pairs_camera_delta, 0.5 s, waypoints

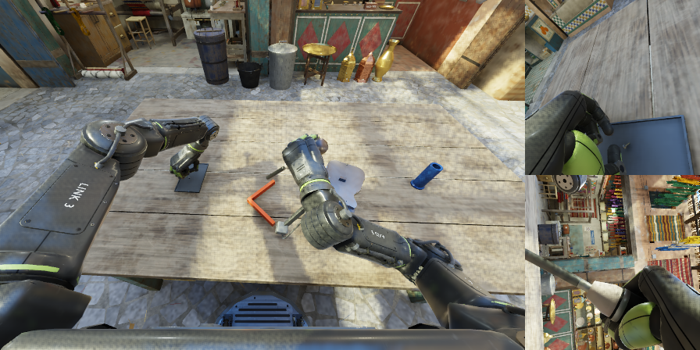R 109 -62 478, 41 -37 83, -64 -77 -2, 0, tips 15 42 123, 21 48 125, 4 43 122, -12 47 121, -27 46 108. L -291 -3 724, -5 66 75, 91 -29 31, 5, tips 17 -33 106, 18 -61 108, 6 -43 74, -10 -40 66, -21 -39 59. Base. Head 0 50. Camera 584, 0 -64 -77

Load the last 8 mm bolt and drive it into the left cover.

R: position x=-64 y=+34 z=+27 rotation rx=+10.3 ry=-17.9 rz=-4.7 thumb thumb_x=+5 thumb_y=+24 thumb_z=-11 index index_x=-3 index_y=-22 index_z=-12 middle middle_x=+0 middle_y=-2 middle_z=-1 little little_x=+0 little_y=-2 little_z=-1 | L: position x=-2 y=+4 z=+7 rotation rx=-0.1 ry=+0.6 rz=+0.8 grip=-2 thumb thumb_x=+0 thumb_y=-2 thumb_z=-1 index index_x=+0 index_y=+2 index_z=-1 middle middle_x=+0 middle_y=+0 middle_z=-3 ring ring_x=+0 ring_y=+0 ring_z=-3 little little_x=+0 little_y=+0 little_z=-2 | base forward=+0 left=+0 turn_left=+0.0
